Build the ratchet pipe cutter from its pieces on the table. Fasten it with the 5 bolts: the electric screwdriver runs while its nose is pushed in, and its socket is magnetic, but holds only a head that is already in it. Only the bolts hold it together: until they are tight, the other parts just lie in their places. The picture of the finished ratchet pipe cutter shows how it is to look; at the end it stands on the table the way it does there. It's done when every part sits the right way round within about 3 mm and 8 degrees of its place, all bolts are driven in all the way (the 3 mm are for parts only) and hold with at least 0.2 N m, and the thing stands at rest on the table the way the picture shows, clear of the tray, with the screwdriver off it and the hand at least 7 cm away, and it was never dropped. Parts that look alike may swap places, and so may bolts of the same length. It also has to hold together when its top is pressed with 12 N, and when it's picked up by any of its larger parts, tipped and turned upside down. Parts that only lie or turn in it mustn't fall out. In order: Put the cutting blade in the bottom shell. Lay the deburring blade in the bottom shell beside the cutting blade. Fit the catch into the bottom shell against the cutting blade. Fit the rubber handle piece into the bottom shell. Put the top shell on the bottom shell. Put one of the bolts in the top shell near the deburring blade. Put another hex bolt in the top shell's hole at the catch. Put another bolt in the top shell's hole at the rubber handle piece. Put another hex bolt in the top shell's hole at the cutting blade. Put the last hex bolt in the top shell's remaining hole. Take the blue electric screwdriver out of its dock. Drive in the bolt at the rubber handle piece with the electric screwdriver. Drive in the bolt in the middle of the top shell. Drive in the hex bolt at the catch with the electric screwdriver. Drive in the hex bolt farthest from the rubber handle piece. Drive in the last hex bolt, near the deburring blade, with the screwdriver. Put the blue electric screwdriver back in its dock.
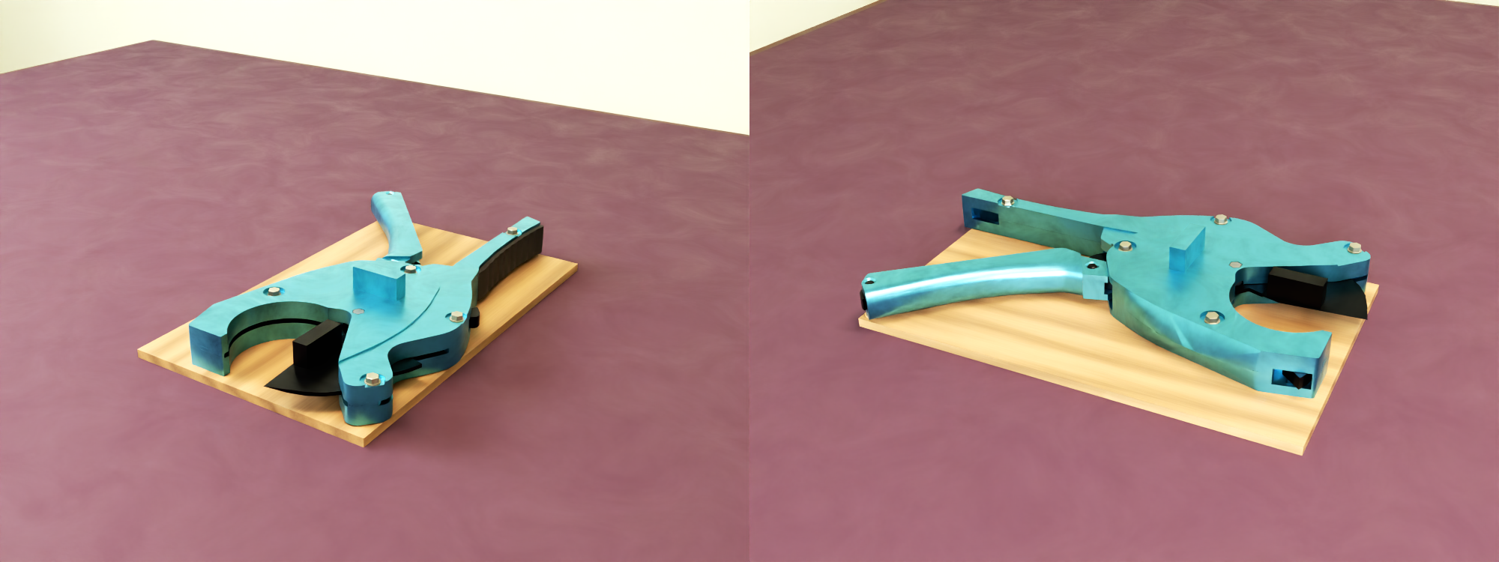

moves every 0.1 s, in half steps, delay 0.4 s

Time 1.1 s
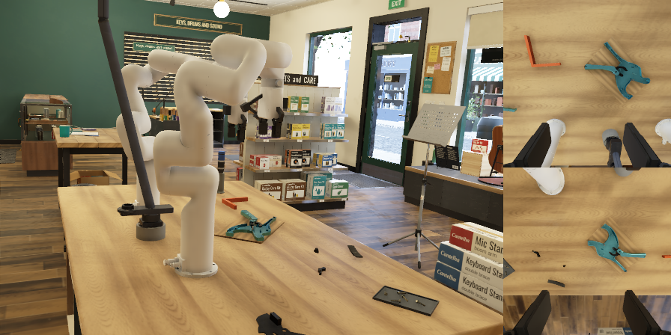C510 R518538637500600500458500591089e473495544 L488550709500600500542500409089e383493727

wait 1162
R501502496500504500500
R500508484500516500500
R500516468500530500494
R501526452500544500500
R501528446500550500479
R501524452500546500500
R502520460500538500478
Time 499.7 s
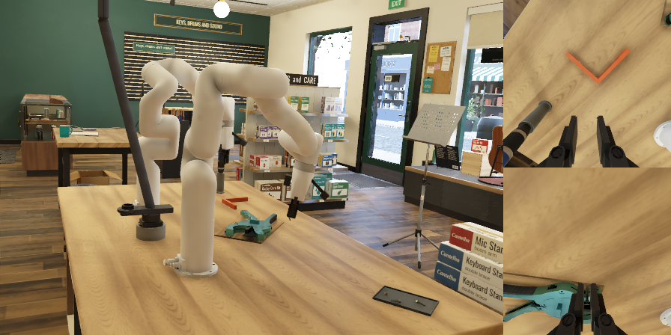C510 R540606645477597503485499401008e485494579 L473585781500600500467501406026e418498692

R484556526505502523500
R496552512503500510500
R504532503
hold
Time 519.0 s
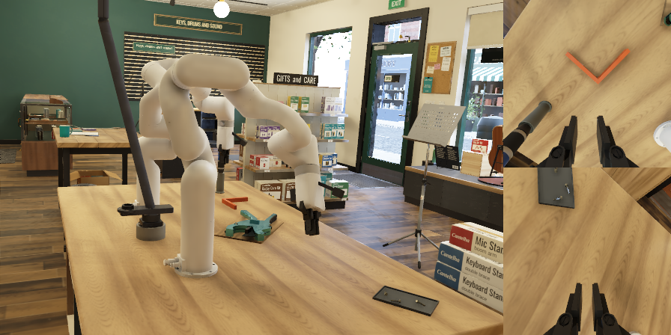C510 R552598568511586450440465428014e457492573 L473585781500600500467500406026e418498692

R586520445490500468500
R588518450490500468500
R590520450492502471500
R591520456492500471500
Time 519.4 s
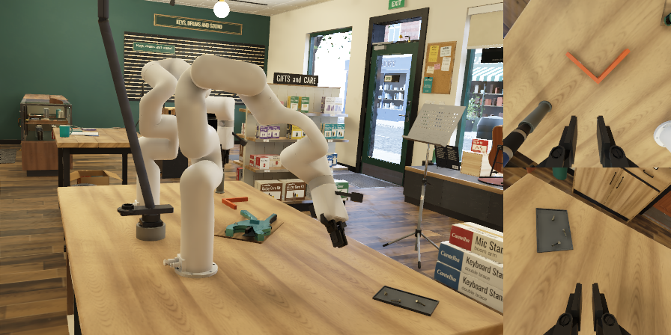C510 R570601554527576440431472433014e470491573 L473585781500600500467501406026e418498692

R595520459492500471500
R596524463494500473500
R595528467495498475500e581544471
R586540474495498477500
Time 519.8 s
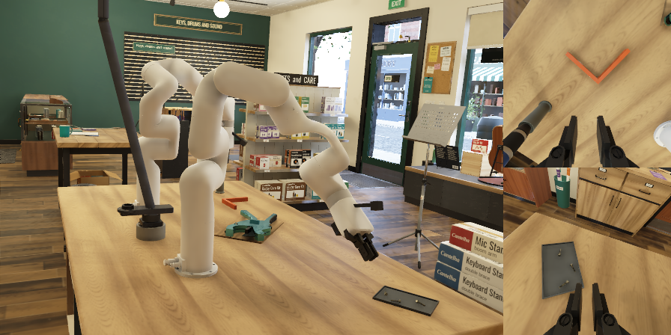C510 R591605541543562435424485436014e492495567 L473585781500600500467501406026e418498692

R565554483496498483500
R546562492498498488500
R523560495
R508544503
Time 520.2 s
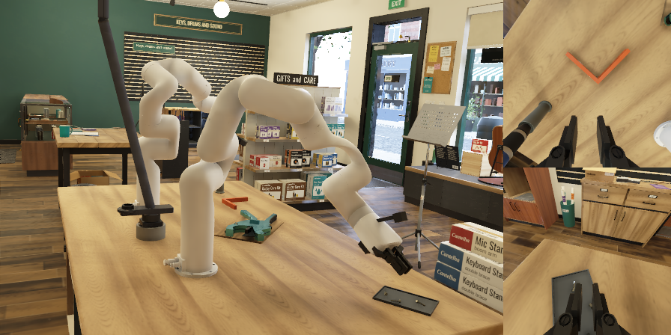C510 R608610534552552433423495437014e505501562 L473585781500600500467501406026e418498692

R504524503
hold
hold
hold
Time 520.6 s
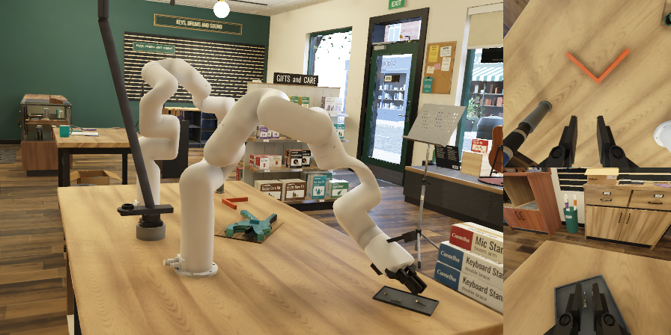C510 R616622532556547432423500436014e519512559 L473585781500600500467500406026e418498692

hold
hold
hold
hold
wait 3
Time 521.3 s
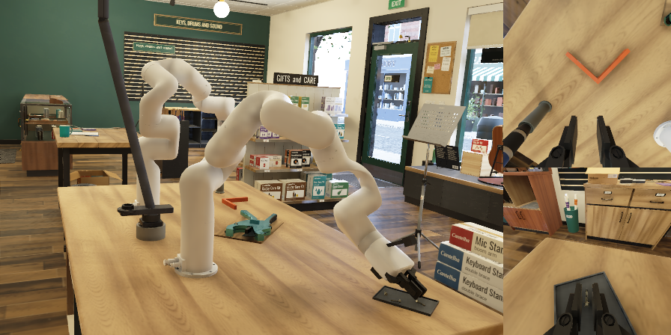C510 R616624533556547432423500436014e520513559 L473585781500600500467500406026e418498692

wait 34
R500502500
R502504500
R502506500500500502500
R500506500
R500506500
R500506500
R500504500
R500504500
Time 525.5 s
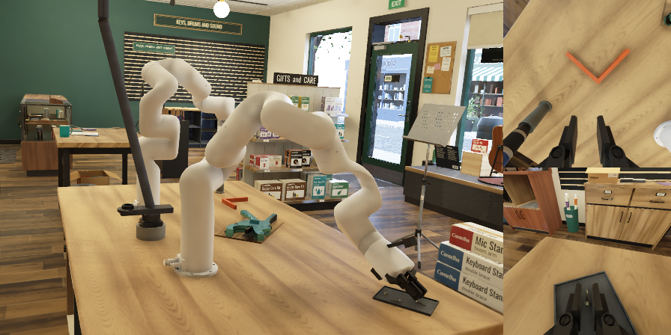C510 R617624533556548432423500436014e520513559 L473585781500600500467500406026e418498692

R500506500
R500506500
R500506500
R500506500
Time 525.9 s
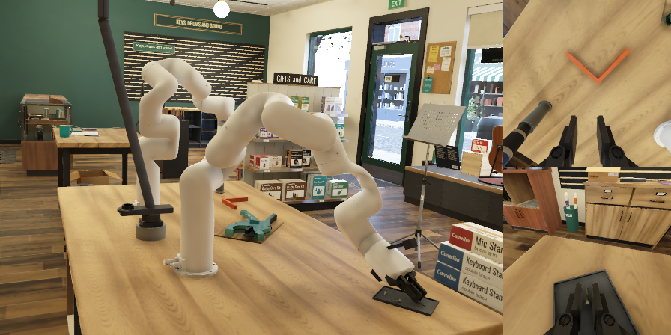C510 R617626533556548432423500436014e521514559 L473585781500600500467500406026e418498692

R500506500
R500508500
hold
hold
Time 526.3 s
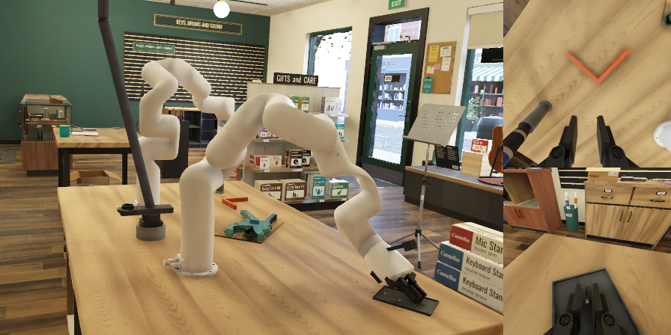C510 R617627533556548432423500436013e522515559 L473585781500600500467500406026e418498692

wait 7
R498506500
hold
hold
hold
hold
Re505500525
hold
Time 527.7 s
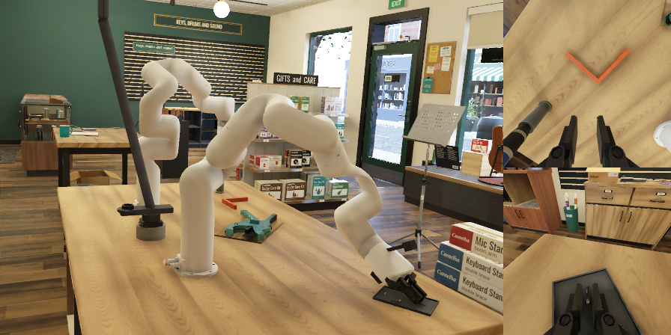C510 R617627533556547432423500436013e522515559 L473585781500600500467500406026e418498692

hold
hold
hold
hold
hold
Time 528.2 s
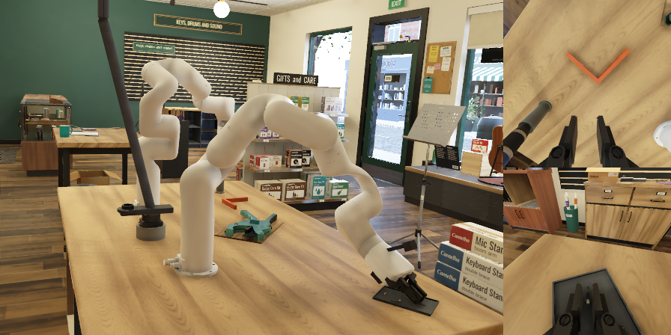C510 R617627533556547432423500436013e522514562 L473585781500600500467500406026e418498692

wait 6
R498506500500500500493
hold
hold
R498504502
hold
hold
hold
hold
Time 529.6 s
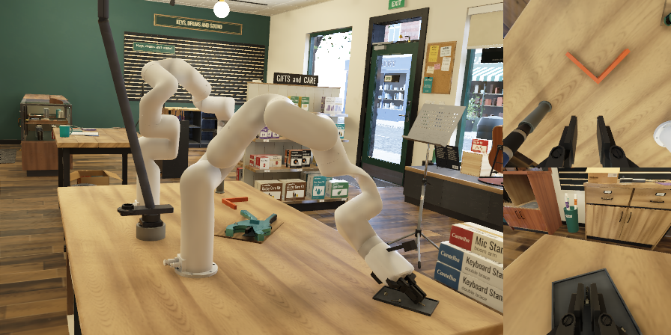C510 R617627533556547432423500436009e522515562 L473585781500600500467500406026e418498692

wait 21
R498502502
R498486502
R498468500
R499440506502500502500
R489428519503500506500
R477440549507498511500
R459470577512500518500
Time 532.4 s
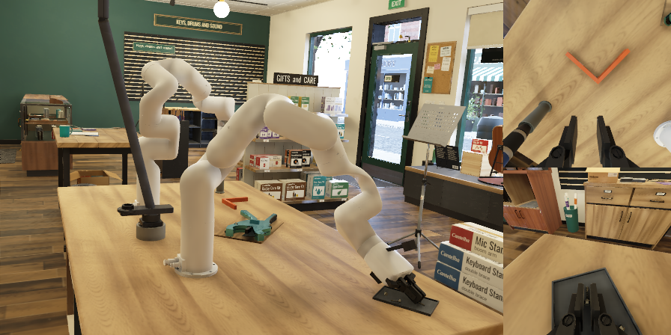C510 R616626533556547432423500436008e521514563 L473585781500600500467500406026e418498692

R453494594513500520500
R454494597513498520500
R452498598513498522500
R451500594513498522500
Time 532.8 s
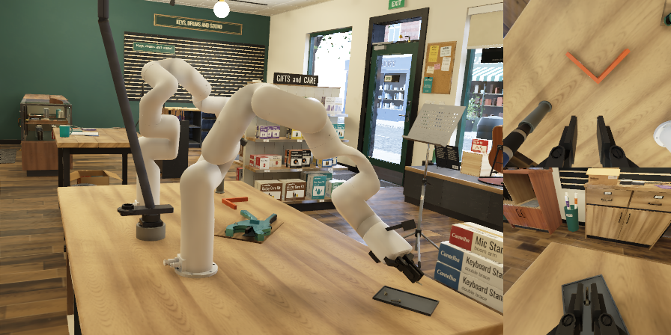C510 R613612540554553434424497435009e510504565 L473585781500600500467500406026e418498692

R450500596513498522500
R453498592513500520500
R452500596515498520500
R452500596515498520500
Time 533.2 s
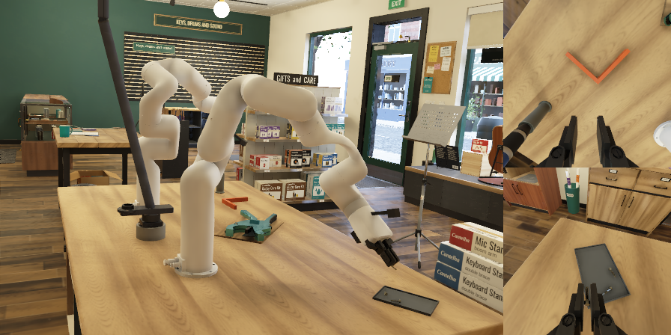C510 R603612558547565440425493434008e504500569 L473585781500600500467500406026e418498692

R450498596515496520500
R450496596515496520500
R452496596515498520500
R454496597515496520500e501502504
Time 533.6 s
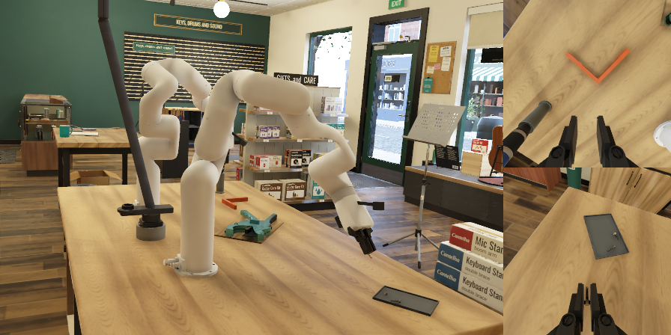C510 R593611579537577448428489432008e499498572 L473585781500600500467500406026e418498692

R455494595515496520500
R450496596515496520500
R450496600517496521500
R450496598517496521500
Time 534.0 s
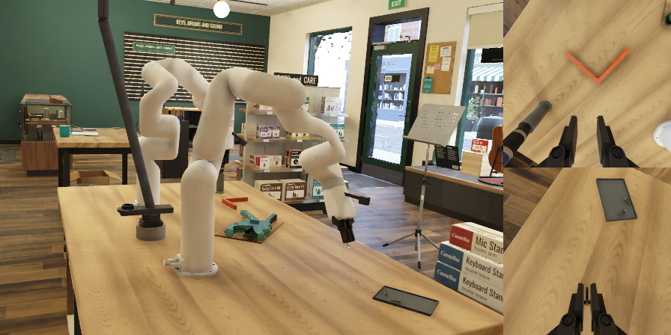C510 R580611603525588460432486428008e496497575 L473585781500600500467500406026e418498692

R455494595516496518500
R452494596516496518500
R453494594518496519500
R453494594518496517500e525514508
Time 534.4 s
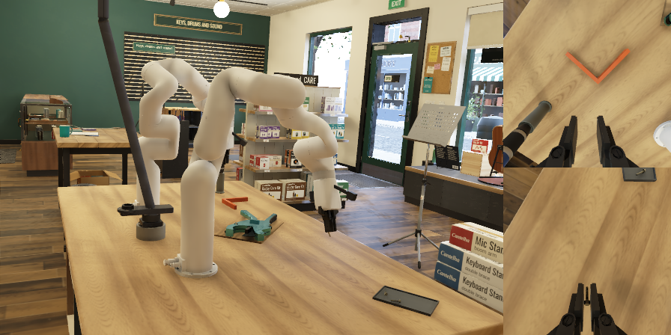C510 R570610624512595471437485424008e497497578 L473585781500600500467500406026e418498692

R453496592518496517500
R450496596518496519500
R450496596518496517500
R446496598520494517500
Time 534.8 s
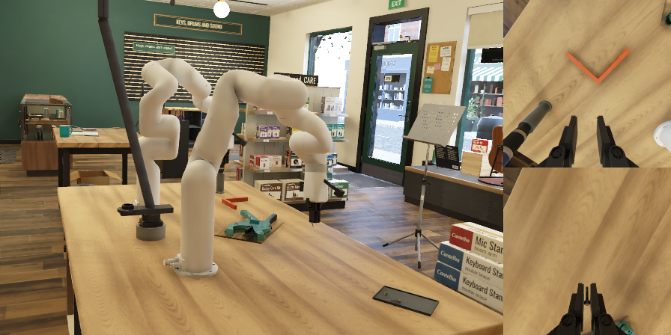C510 R559608644500599483441487420008e501500580 L473585781500600500467500406026e418498692

R446496598520494517500
R451498594518496515500e534528519
R449498594520496515500
R451496594520496515500
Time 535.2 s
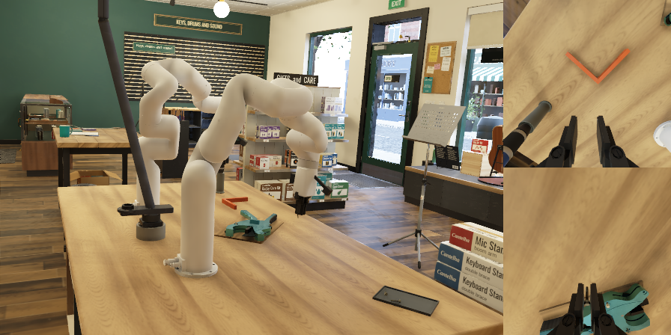C510 R550607663490599494445490417008e506503583 L473585781500600500467500406026e418498692

R458510583516496512500
R467532566514496512500
R481546536
R496544512
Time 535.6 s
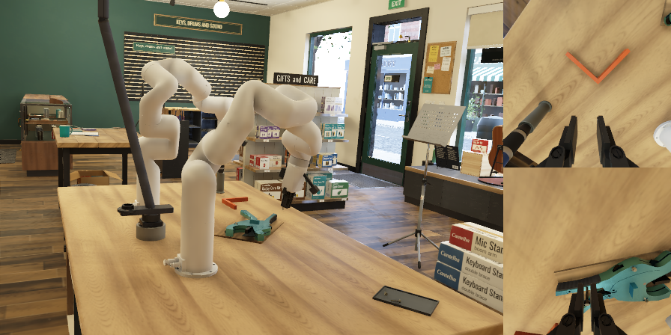C510 R537607686476597510450496414008e513510589 L473585781500600500467501406026e418498692

R497530504502500500500
hold
hold
R498500500
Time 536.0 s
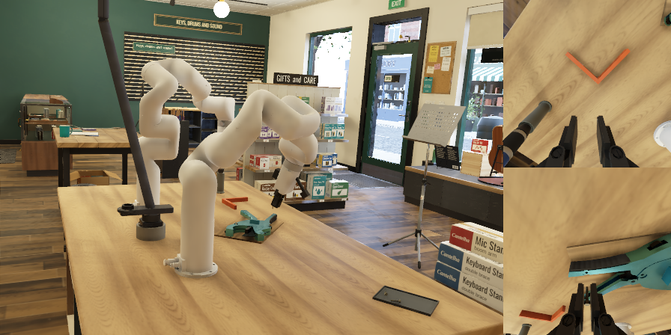C510 R531613698470594516452500412008e518517595 L473585781500600500467501406026e418498692

hold
hold
hold
hold
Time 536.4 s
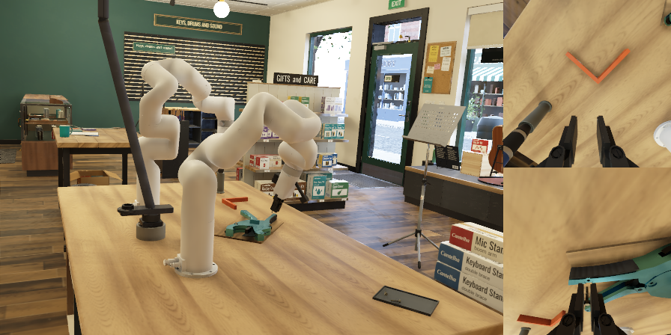C510 R531616698469594517452500412008e519517595 L473585781500600500467500406026e418498692

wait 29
R500502498500500498500
R501504496501500496500
R501506496
R501506496
R500508498
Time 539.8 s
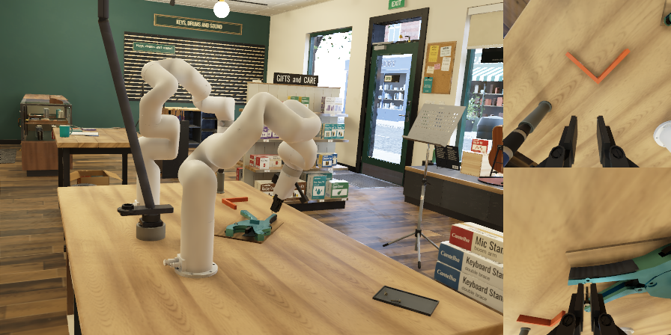C510 R531616698470594517452500413008e519517595 L473585781500600500467500406026e418498692

R500508500
R500506500
R500506500
R500508500
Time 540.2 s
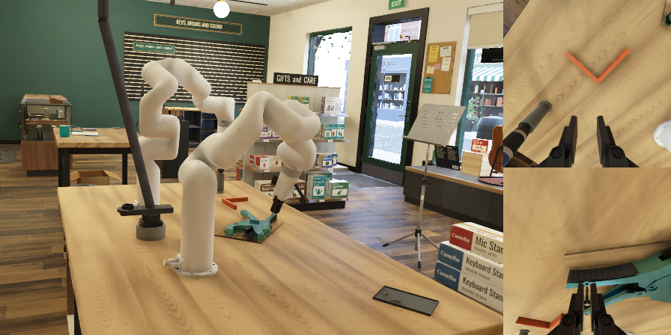C510 R531617697471594517452501413008e518517595 L473585781500600500467500406026e418498692

R500508500
R500506500
R500506500
R500506500
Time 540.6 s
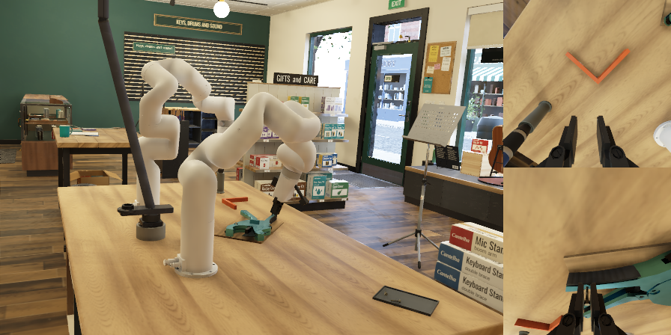C510 R531619697471594517452501413008e519517595 L473585781500600500467500406026e418498692

R500506500
R500506500
R500506500
R500506500
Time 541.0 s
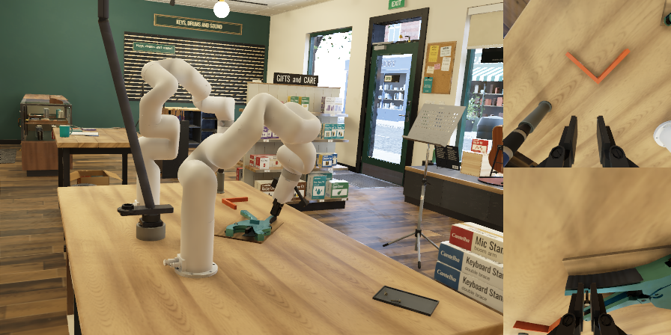C510 R531620697471594517452501413008e519518595 L473585781500600500467500406026e418498692

R500508500
hold
hold
hold
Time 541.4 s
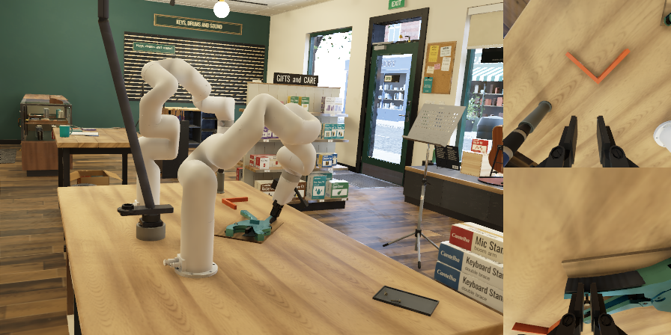C510 R531621698471594517452501412008e519518596 L473585781500600500467500406026e418498692

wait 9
Re493496505
hold
hold
hold
R498508498
hold
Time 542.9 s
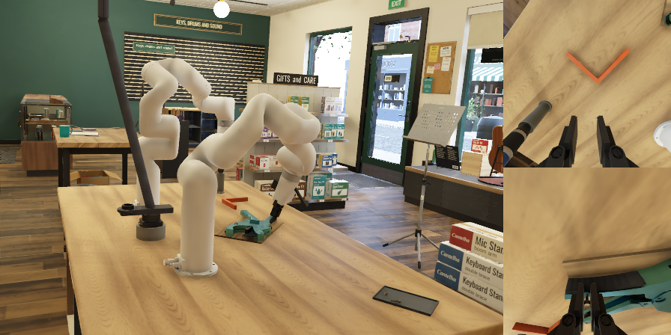C510 R531621698471594517452501412008e519518596 L473585781500600500467500406026e418498692

hold
hold
hold
hold
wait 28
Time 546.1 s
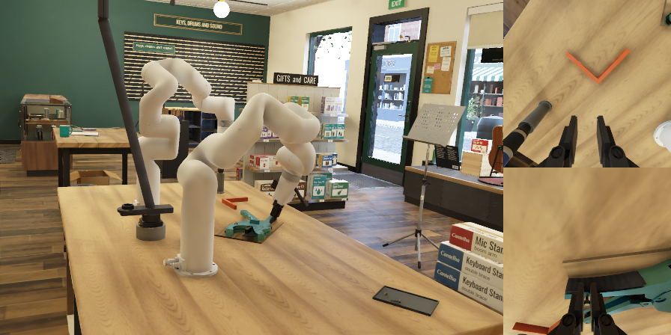C510 R531621698471594517452501412008e518518596 L473585781500600500467500406026e418498692

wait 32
R498508498500500500505
R498506498
R498504498
hold
R496502497
R498486498
R500464498
R505438497502498498500
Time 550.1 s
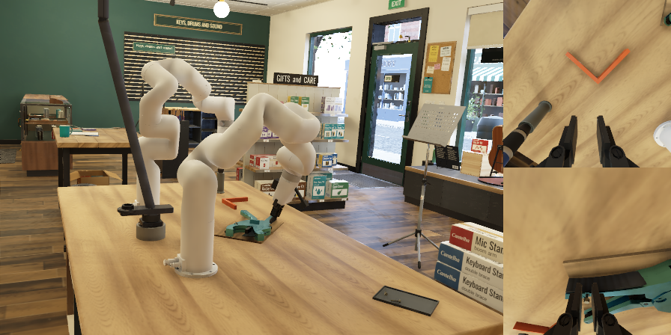C510 R531621698471594518452502413013e518518596 L473585781500600500467500406026e418498692

R508426489502496498500
R512418473505492497500
R518412460509488495500
R525412451511486493500e464456442
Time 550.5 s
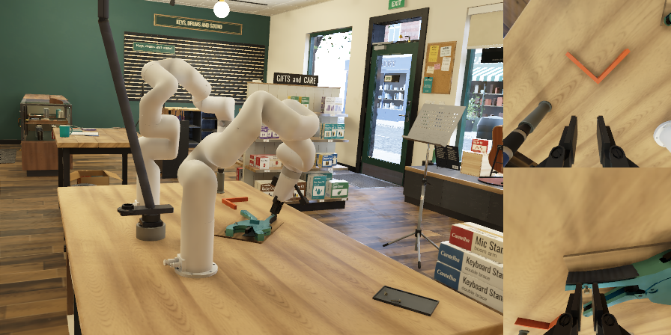C510 R531616697471594518452502412014e517516595 L473585781500600500467500406026e418498692

R526414445511482493500
R524418441511482491500
R525418437511480491500
R529422433511480491500
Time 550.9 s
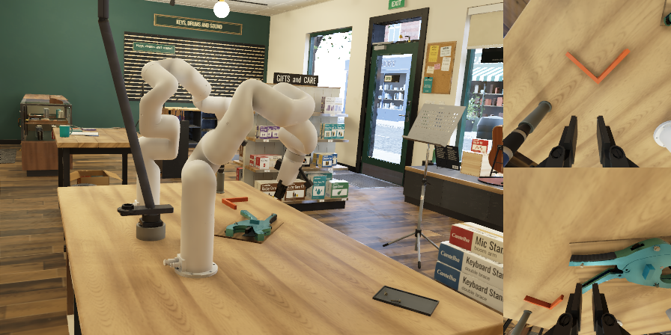C510 R534598690474594521458508410014e510507587 L473585781500600500467500406026e418498692

R534422430511480491500
R527428433511478491500
R530432431512476489500
R531436425514476488500
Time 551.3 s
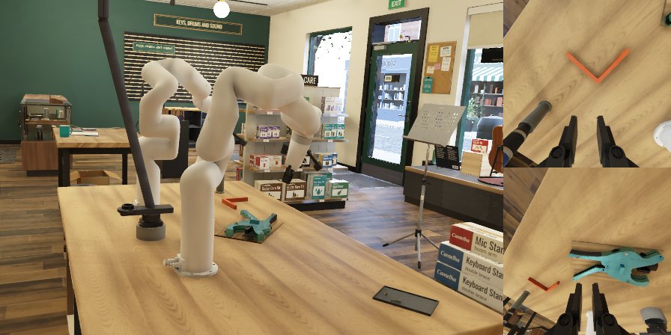C510 R541577675479594527473521406014e493495575 L473585781500600500467500406026e418498692

R535436420514476486500
R538440416514476486500
R541446411514476486500
R541456409514474484500
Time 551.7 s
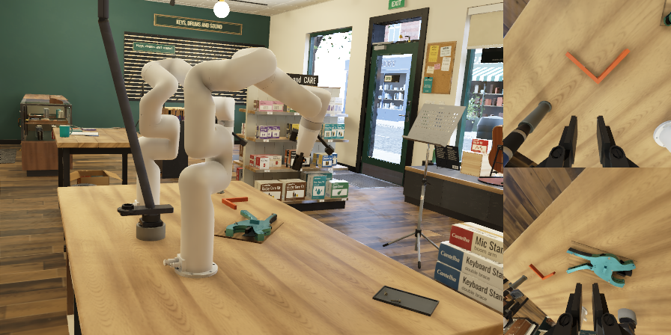C510 R547563660482593532492531405014e470492582 L473585781500600500467500406026e418498692

R539464408513472482500
R537472408513474482500e496500497
R539478406513474480500
R541490405513474478500
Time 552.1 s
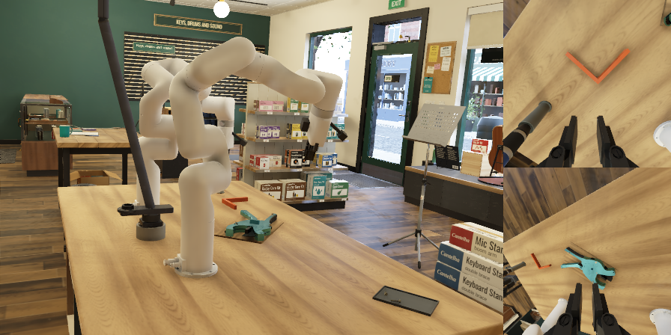C510 R554552644486591538510540409014e464492584 L473585781500600500467500406026e418498692

R542502403513472478500
R540512403511472477500
R540520403511474477500
R539530408511476477500
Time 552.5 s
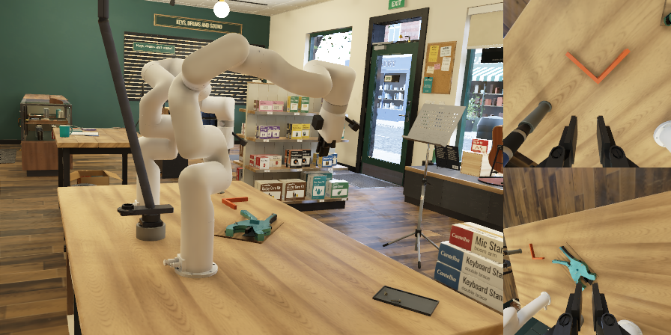C510 R564547621493589546538545419014e463492582 L473585781500600500467500406026e418498692

R539536410509478477500
R538544414509478477500
R537550420507478477500
R535558422507480477500
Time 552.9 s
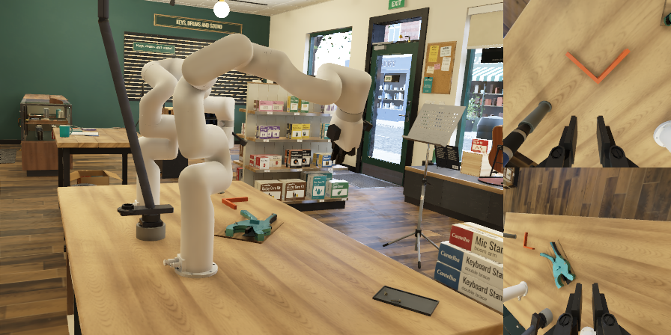C510 R573551600498585553561543433014e468491576 L473585781500600500467500406026e418498692

R535558424507482477500
R533564424507482479500
R532566428505482478500
R532572428505484478500
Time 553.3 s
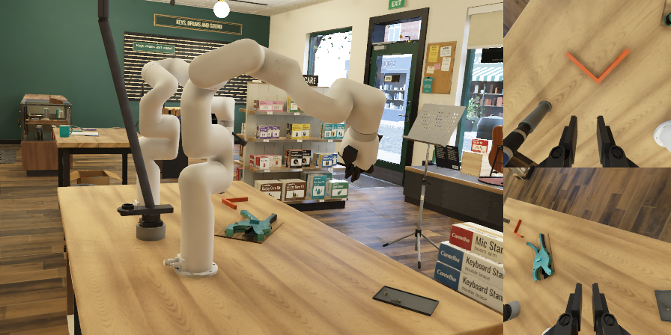C510 R580560584502582557576536445014e475491571 L473585781500600500467500406026e418498692

R527576433505486478500e546520448
R527576437505486478500
R526576441505486480500
R526580443502488482500
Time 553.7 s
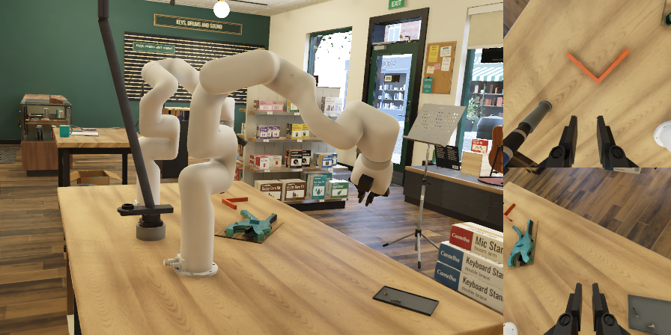C510 R588576566507578563589524460014e488494560 L473585781500600500467500406026e418498692

R526586445502488482500
R523586449502490484500
R520582456502492486500
R514582470502494488500
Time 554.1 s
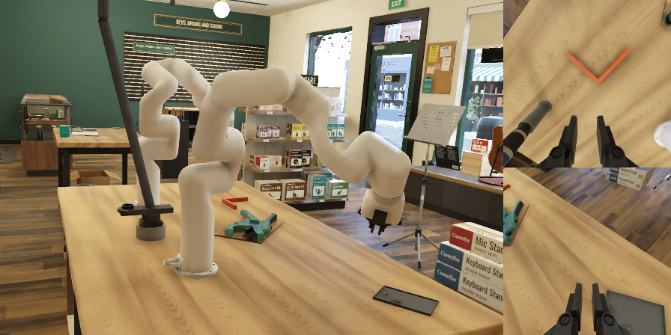C510 R593591554511574566594513470014e495499550 L473585781500600500467500406026e418498692

R509584477501496492500
R506568487
R503552494
R500526498
